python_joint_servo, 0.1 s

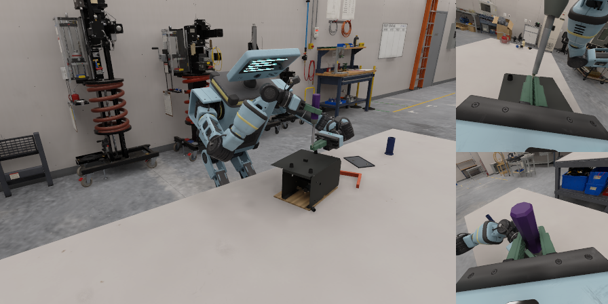R joints 97 19 -30 101 -116 74 2, 617 -35 377, 54 76 -38, 82 -58 0, 27. L joints 93 23 -56 76 -53 50 -65, 612 -32 222, 3 -99 -14, -100 -3 0, 2. Torso joints 355. Base. Camera 1352 -924 624, -79 50 -35, 54 84 -4
right.servo_j([1.691, 0.328, -0.518, 1.758, -2.025, 1.293, 0.035])
right.gripper.move(0.027)
left.servo_j([1.631, 0.396, -0.986, 1.322, -0.926, 0.880, -1.140])
left.gripper.move(0.002)
torso.move(0.355)
base.move(0.000, 0.000, 0.000)

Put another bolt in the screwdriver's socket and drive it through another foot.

right.servo_j([1.688, 0.329, -0.519, 1.760, -2.026, 1.291, 0.035])
right.gripper.move(0.000)
left.servo_j([1.631, 0.396, -0.986, 1.323, -0.926, 0.879, -1.139])
left.gripper.move(0.003)
